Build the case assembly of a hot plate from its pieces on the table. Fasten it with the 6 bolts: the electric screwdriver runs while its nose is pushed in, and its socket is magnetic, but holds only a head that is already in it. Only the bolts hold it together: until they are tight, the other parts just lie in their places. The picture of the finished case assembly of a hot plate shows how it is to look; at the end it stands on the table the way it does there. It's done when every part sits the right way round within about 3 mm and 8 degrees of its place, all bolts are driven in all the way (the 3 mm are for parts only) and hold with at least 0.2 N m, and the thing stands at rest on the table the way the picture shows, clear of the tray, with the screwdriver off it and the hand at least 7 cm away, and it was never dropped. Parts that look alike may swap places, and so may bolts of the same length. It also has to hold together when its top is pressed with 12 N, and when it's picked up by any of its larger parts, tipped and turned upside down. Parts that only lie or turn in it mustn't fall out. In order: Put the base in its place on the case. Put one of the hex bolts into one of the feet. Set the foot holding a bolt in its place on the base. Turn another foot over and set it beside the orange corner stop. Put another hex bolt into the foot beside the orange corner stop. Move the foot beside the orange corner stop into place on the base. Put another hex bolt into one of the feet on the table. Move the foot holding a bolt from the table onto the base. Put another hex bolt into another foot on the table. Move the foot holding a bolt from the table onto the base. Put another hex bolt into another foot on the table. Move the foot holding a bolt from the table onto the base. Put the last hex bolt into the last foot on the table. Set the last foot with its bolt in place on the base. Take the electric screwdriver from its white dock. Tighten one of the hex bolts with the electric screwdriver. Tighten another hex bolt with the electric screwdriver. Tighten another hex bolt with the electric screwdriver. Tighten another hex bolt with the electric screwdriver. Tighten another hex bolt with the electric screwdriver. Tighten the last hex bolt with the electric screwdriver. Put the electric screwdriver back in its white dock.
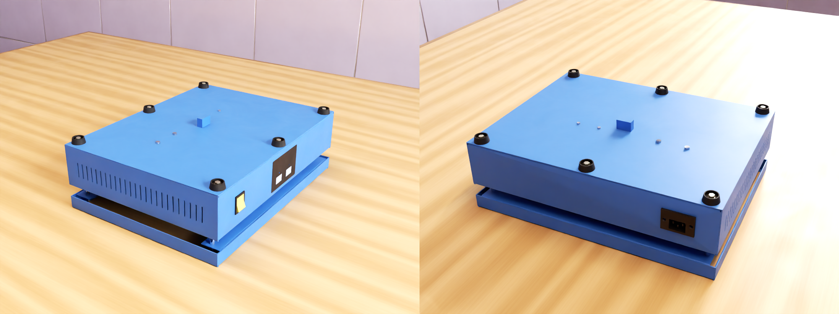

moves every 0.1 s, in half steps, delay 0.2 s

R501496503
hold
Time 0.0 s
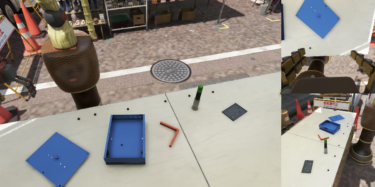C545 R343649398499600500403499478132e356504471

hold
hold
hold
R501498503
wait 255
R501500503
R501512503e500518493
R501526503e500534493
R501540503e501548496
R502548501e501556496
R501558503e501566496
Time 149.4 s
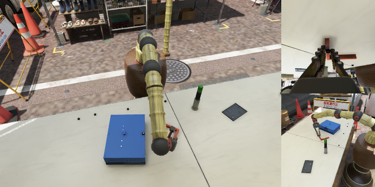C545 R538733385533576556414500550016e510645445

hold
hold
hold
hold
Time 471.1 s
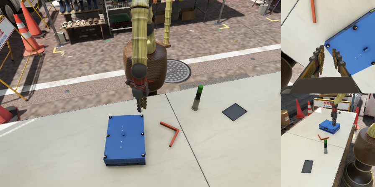C545 R493695419499600499449499414025e498544487

R499476502e500484493
hold
hold
hold
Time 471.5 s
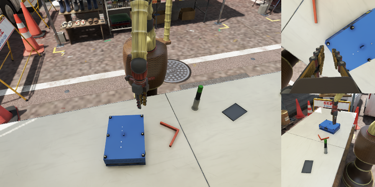C545 R493691419499600499449499414025e498540487

hold
R501496503
hold
hold
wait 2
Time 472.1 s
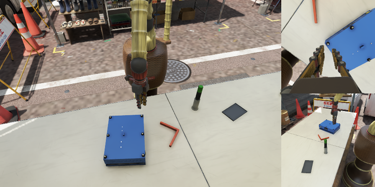C545 R493691419499600499449499414025e498539486

hold
R501492503
R502484501
R507474505500500500525
R524464511
R547460520
R577468529
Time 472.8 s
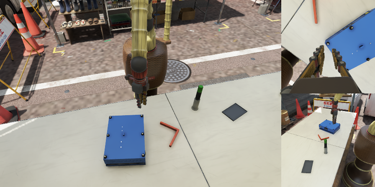C545 R493688419499600499449499414025e498538488

R596480537
R603486537
R603486534
R601486533
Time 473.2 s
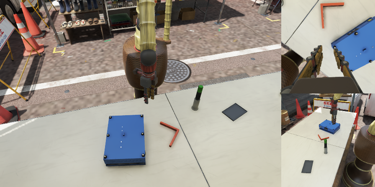C545 R507683424499600499449499414041e505534494

R602486536
R601484540
R603484542
R602484539499500497500
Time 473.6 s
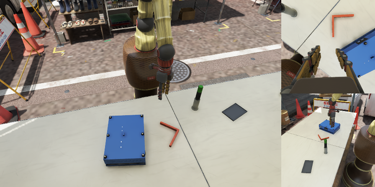C545 R527680430498600499449498414050e515531499

R602486536
R600486538
R602484536501500498500
R602484536
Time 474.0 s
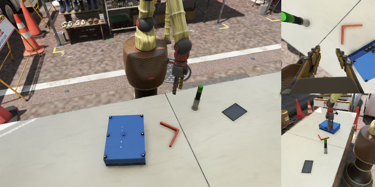C545 R549678437499600498449498414050e523530504

R603484534
R600486538
R595490534
R582502530
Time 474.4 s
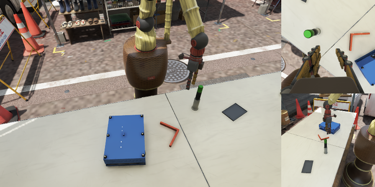C545 R572675445498600498449498414050e534530509

R560512522
R531518514
R510516507
hold
